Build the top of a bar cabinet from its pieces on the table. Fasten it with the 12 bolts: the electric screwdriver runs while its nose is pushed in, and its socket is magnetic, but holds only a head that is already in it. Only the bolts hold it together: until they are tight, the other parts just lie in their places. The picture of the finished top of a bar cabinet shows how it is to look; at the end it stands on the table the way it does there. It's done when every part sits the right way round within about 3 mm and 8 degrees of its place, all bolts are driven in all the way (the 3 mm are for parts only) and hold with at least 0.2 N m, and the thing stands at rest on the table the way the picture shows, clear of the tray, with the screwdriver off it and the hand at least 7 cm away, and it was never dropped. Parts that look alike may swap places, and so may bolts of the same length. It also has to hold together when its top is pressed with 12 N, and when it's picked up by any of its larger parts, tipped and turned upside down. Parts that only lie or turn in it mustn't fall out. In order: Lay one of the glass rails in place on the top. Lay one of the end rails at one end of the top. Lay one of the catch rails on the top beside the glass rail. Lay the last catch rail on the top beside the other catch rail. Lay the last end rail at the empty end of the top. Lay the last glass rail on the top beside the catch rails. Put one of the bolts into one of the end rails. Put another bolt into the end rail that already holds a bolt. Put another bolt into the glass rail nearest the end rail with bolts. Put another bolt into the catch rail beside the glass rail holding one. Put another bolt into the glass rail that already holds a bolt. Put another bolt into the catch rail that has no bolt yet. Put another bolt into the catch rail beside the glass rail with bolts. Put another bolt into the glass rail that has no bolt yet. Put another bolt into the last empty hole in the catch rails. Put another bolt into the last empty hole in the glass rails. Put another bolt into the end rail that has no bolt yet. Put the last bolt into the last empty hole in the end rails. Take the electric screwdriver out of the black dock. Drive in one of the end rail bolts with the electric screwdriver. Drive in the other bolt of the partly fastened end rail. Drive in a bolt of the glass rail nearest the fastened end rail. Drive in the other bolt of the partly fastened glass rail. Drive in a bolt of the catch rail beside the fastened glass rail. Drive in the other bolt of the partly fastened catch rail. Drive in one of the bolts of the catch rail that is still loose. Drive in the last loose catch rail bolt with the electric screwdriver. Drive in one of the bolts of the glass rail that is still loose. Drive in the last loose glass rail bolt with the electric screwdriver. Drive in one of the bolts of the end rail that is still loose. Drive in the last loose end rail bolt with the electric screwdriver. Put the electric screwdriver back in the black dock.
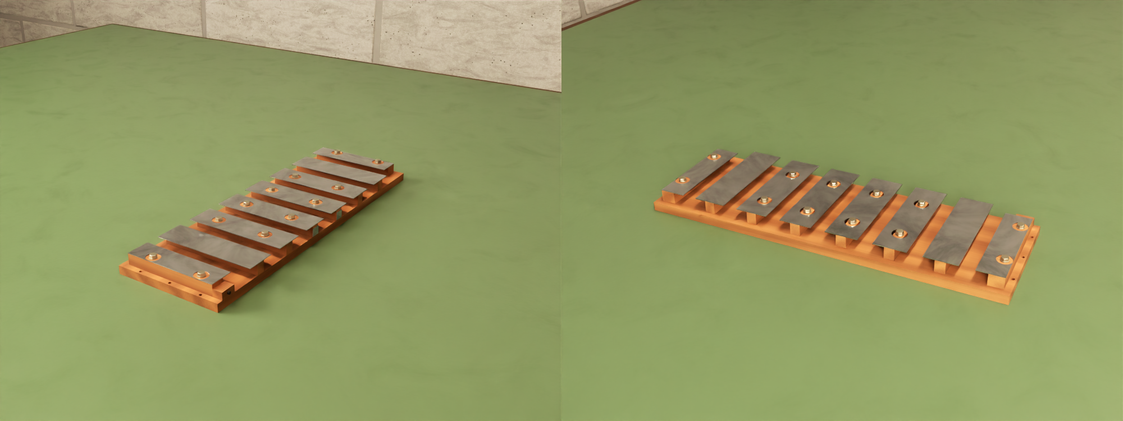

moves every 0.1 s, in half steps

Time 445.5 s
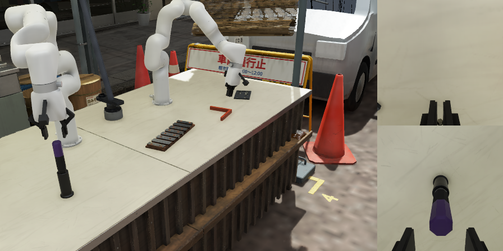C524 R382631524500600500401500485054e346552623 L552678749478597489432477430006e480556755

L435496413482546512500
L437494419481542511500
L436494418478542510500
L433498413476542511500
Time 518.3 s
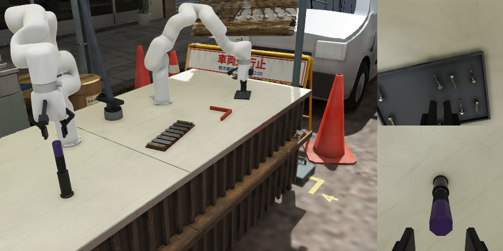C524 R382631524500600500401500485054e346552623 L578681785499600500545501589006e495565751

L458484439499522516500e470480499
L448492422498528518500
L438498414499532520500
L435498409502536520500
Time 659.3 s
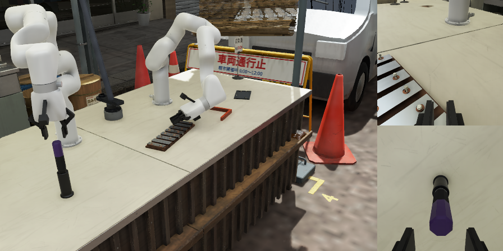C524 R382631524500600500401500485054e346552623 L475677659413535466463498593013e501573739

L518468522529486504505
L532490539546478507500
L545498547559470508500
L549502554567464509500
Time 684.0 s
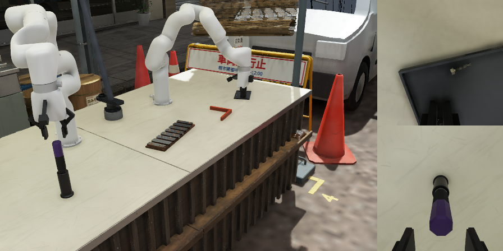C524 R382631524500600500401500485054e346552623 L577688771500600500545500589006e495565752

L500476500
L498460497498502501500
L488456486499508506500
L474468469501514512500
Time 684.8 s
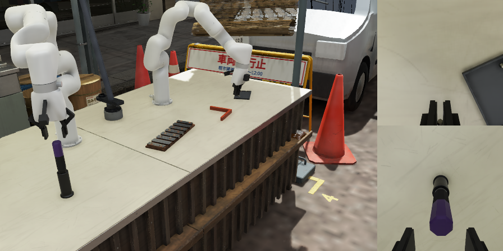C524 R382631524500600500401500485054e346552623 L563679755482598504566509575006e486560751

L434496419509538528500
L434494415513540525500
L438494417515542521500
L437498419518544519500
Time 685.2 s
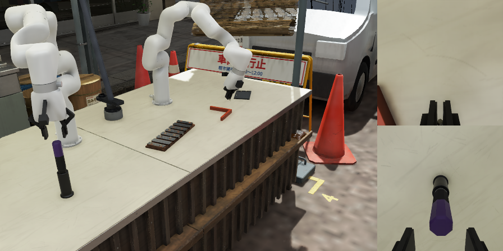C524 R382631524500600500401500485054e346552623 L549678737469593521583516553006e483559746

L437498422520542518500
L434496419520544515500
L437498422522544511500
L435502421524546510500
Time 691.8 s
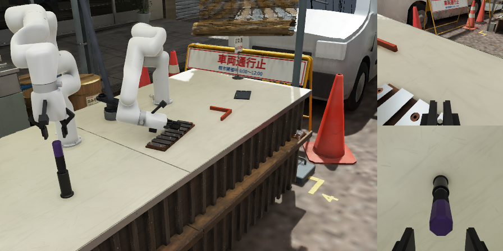C524 R382631524500600500401500485054e346552623 L480679644595529511511500401006e442580703

L498504501
L498506501
L500506500
hold
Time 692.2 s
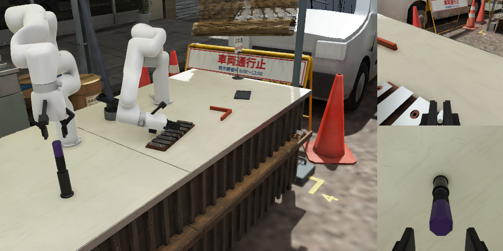C524 R382631524500600500401500485054e346552623 L480680644595529511511500401006e442581702

L500504500
hold
hold
L500502500
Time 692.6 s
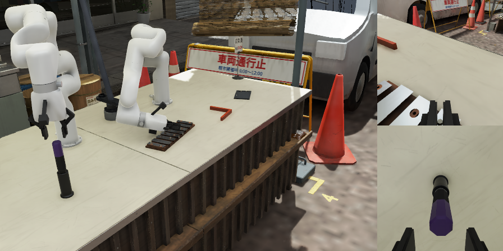C524 R382631524500600500401500485054e346552623 L480681644595529511511500401006e442581702

L500504500
L500504500
L499502498
L499502498
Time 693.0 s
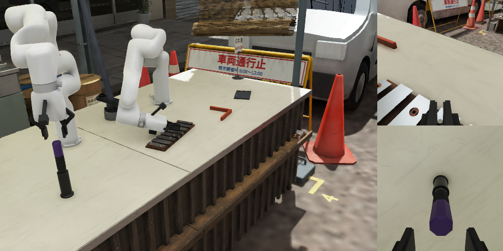C524 R382631524500600500401500485054e346552623 L480682644595529511511500401006e442582702

L500502500
hold
hold
hold
Le483498504
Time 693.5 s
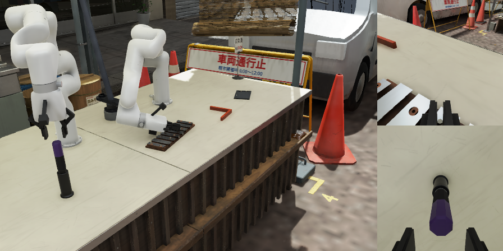C524 R382631524500600500401500485054e346552623 L480682644595529511511500401006e442582702

hold
hold
hold
hold
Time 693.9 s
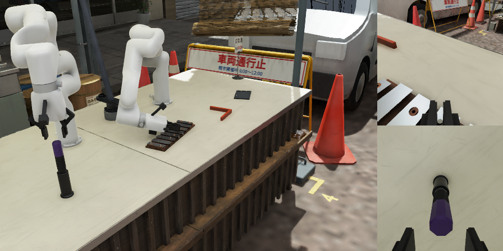C524 R382631524500600500401500485054e346552623 L480682643595529511511500401006e440582702

hold
hold
hold
hold
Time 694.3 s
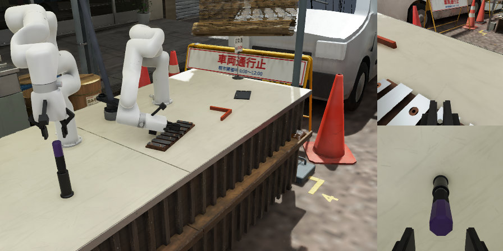C524 R382631524500600500401500485054e346552623 L480682644595529511511500401006e440582702

hold
hold
hold
hold
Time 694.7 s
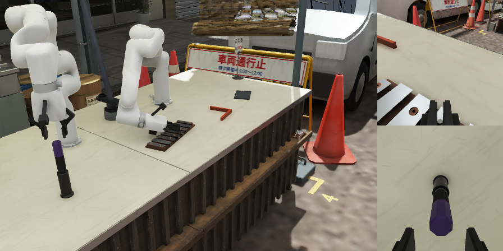C524 R382631524500600500401500485054e346552623 L480682644595529511511500401006e440582702

hold
hold
hold
hold
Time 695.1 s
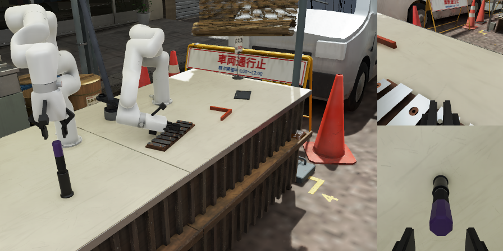C524 R382631524500600500401500485054e346552623 L480682644595529511511500401006e440582702

hold
hold
hold
hold
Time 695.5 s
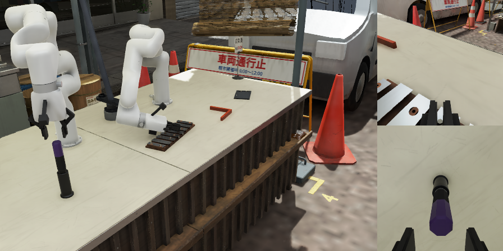C524 R382631524500600500401500485054e346552623 L480682644595529511511500401006e440582702

hold
hold
hold
hold
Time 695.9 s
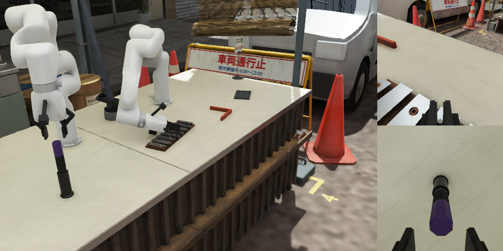C524 R382631524500600500401500485054e346552623 L480682644595529511511500401006e440582702

hold
hold
hold
hold
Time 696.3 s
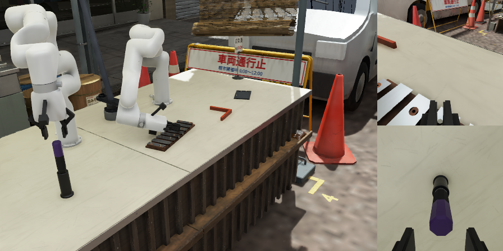C524 R382631524500600500401500485054e346552623 L480682644595529511511500401006e440582702

hold
hold
hold
hold
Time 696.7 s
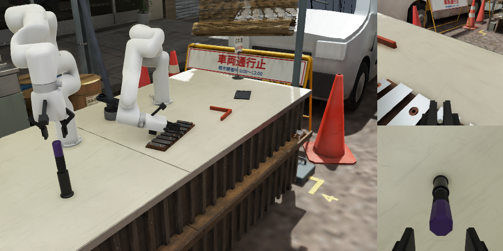C524 R382631524500600500401500485054e346552623 L480682644595529511511500401006e440582702

hold
hold
hold
hold
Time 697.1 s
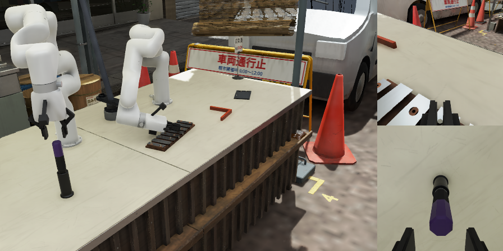C524 R382631524500600500401500485054e346552623 L480682644595529511511500401006e440582702

hold
hold
hold
hold
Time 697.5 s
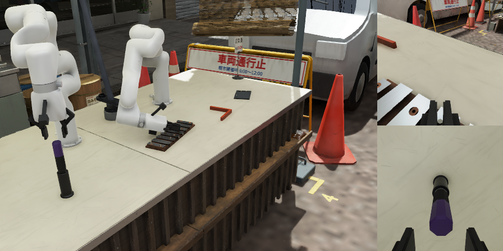C524 R382631524500600500401500485054e346552623 L480682644595529511511500401006e440582702

hold
hold
hold
hold
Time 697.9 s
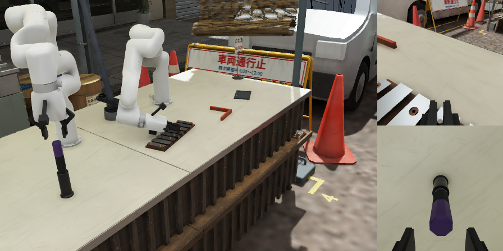C524 R382631524500600500401500485054e346552623 L480682644595529511511500401006e440582702

hold
hold
hold
L500502500
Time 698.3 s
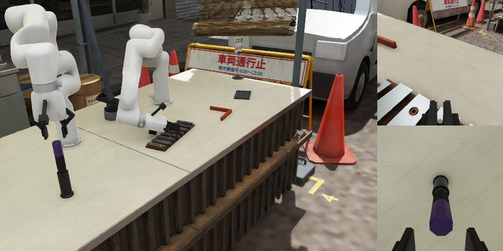C524 R382631524500600500401500485054e346552623 L480682644595529511511500401006e440582702

L501502502500500500514
L501502502500500500507
hold
hold
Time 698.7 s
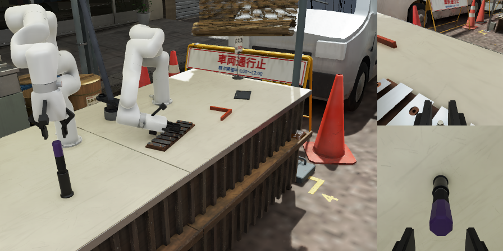C524 R382631524500600500401500485054e346552623 L480682644595529511511500401021e440582702

L501488502501500502500
L502468503504500502500
L510462515515496507500
L522478536532492514500
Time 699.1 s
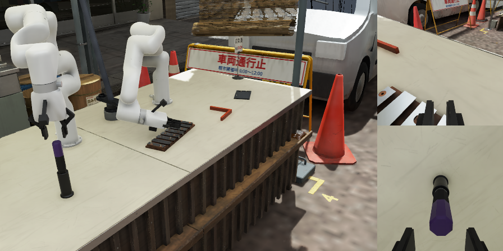C524 R382631524500600500401500485054e346552623 L481677645594531513512505401013e441578705

L540492558546488524500
L547498572557486533505
L552498583562486540500
L554504589562488547500
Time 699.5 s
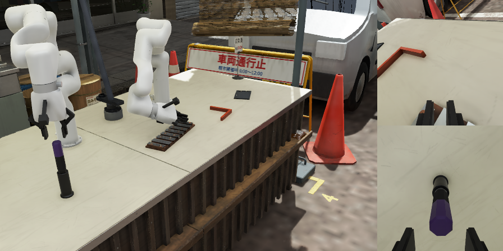C524 R382631524500600500401500485054e346552623 L490676660584541535514546412013e450572709

L553504587555490552500
L552502583547492555496
L554502585541494559500
L555504583533496562500
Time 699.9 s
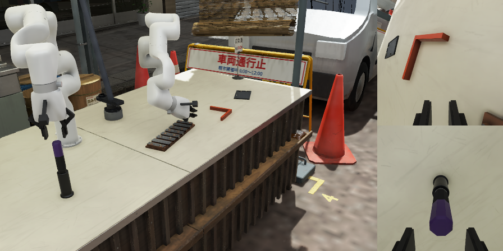C524 R382631524500600500401500485054e346552623 L502677678562554557493576436018e460566717

L552504583524500563507
L551504584517502564500
L548504581510506561500
L552502583506508561500
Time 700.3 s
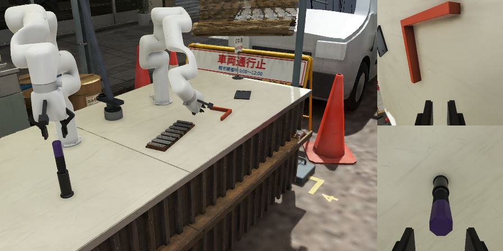C524 R382631524500600500401500485054e346552623 L512678696535567565456573448015e468561728

L555500583500510560500
L553500585495510557500
L551502584489512554500
L552502579484514550500
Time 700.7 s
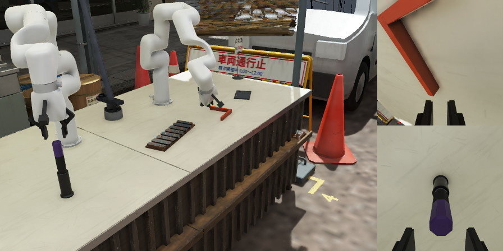C524 R382631524500600500401500485054e346552623 L524678714509579561426546452015e471557739

L553502580479518546500
L555502579474520540500
L555500579471520532500
L553500580469522529500
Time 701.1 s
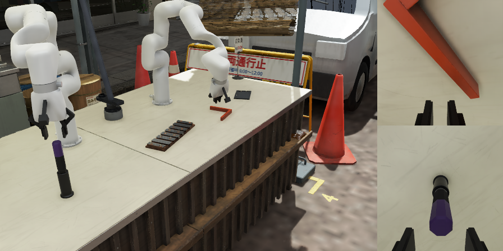C524 R382631524500600500401500485054e346552623 L535678731491588546410513459015e473555747

L553500580467524523500
L555502579466526518500
L555500576467526513500
L556500578467528506500
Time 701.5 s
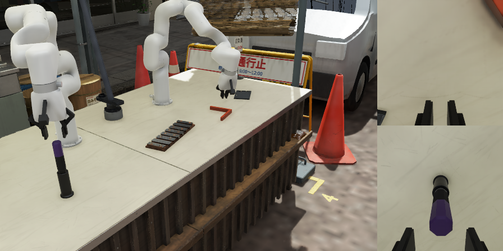C524 R382631524500600500401500485054e346552623 L547678748485595526403491476015e475555754

L556500578470528499500
L556502581472528495500
L556502581476528490500
L551504577479526488500
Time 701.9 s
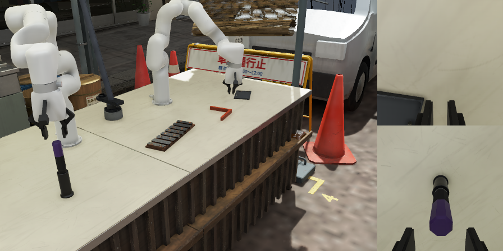C524 R382631524500600500401500485054e346552623 L559679765491599509400491498015e479556758

L546508563484524487500
L535522554489518488500
L520530532494512492500
L510528515
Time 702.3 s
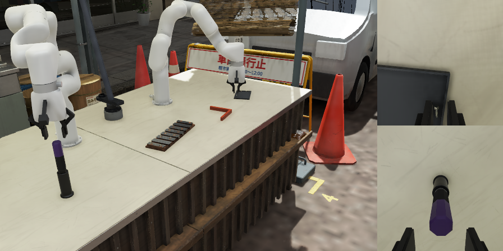C524 R382631524500600500401500485054e346552623 L566683776499600500401499512015e485558761

L506518501
hold
hold
hold
L499500498
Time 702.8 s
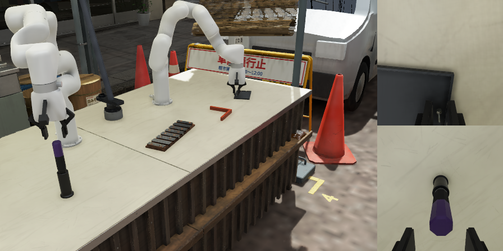C524 R382631524500600500401500485054e346552623 L567685777500600500401500512015e486559762

hold
hold
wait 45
L502504499
L505510497500498500500
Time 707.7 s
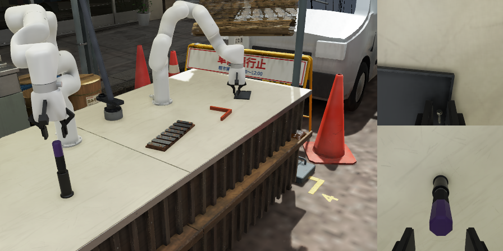C524 R382631524500600500401500485054e346552623 L567685776500600501401500512015e487559761

L505512497
L503508498500498500495
L504504499
L506502498
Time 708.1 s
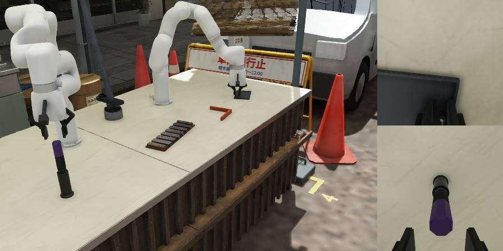C524 R382631524500600500401500485054e346552623 L568687776500600500401500511013e488560761

L509500499500502500505
L510500500
L510500500
L510500500
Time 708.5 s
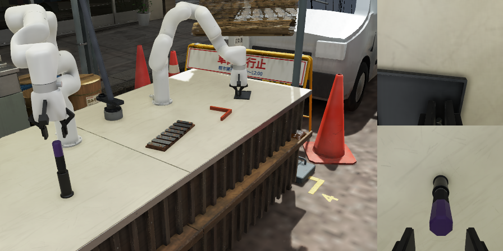C524 R382631524500600500401500485054e346552623 L570687776500600500401499512010e490561761

hold
L504500499
L502498499
L502496499500500500505
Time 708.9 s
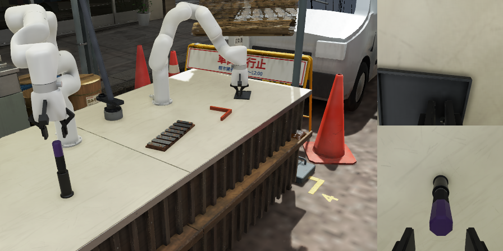C524 R382631524500600500401500485054e346552623 L571687776500600500401500512010e490561761

L500496500500496500500
L501496502499488498500
L501498502500476500500
L502498503500464500500
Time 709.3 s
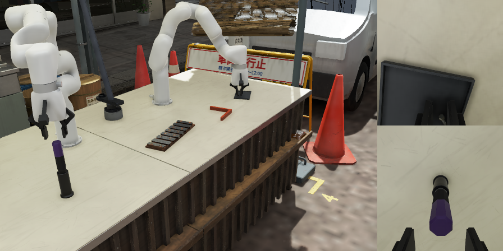C524 R382631524500600500401500485054e346552623 L571686776500600500400500499015e490561761

L503498501500458500500
L502498503500454500500
L503498501500462500500
L502498503500474500500
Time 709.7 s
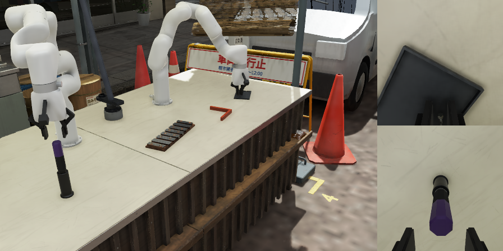C524 R382631524500600500401500485054e346552623 L572686776500600500405500469015e490561760

L501498502500488500500
hold
hold
L500500500500500500500
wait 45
L498506501500502500500
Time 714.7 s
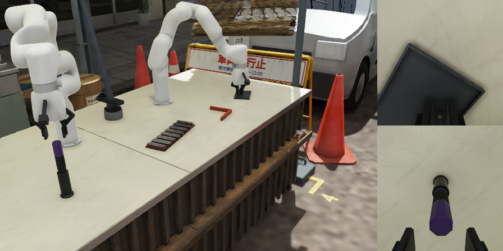C524 R382631524500600500401500485054e346552623 L572686776500600500406500466015e490561759

L498510501500506500500
L498512501
L500508500
L500506500
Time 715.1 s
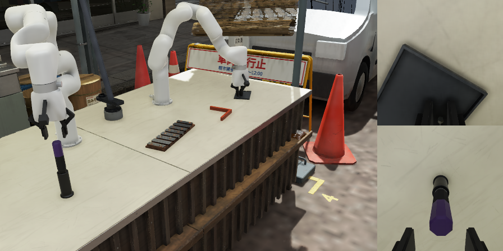C524 R382631524500600500401500485054e346552623 L572688777500600500405500468015e492562760

L500506500
hold
hold
L500502500500500500492
L500502500500500500492
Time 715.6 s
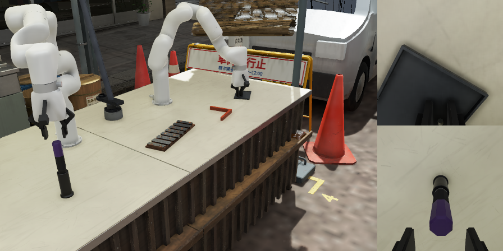C524 R382631524500600500401500485054e346552623 L572688776500600500405500468013e492562760

L500502500500500500492
L500502500500500500492
hold
hold
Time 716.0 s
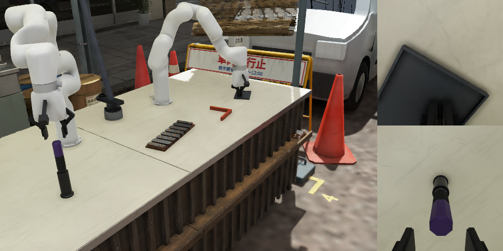C524 R382631524500600500401500485054e346552623 L572688777500600500405500468006e492562759

hold
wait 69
L500498500
L499478498
L498458497498502501500
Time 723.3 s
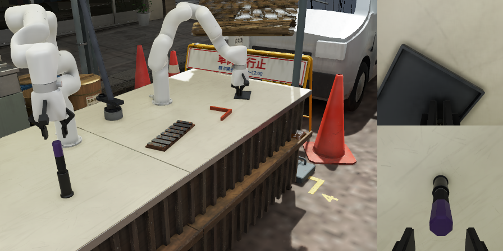C524 R382631524500600500401500485054e346552623 L572685776500600500405500469006e491562760

L490452482498508504500
L471468464496516512500
L457480437493526517500
L446490425489532522500
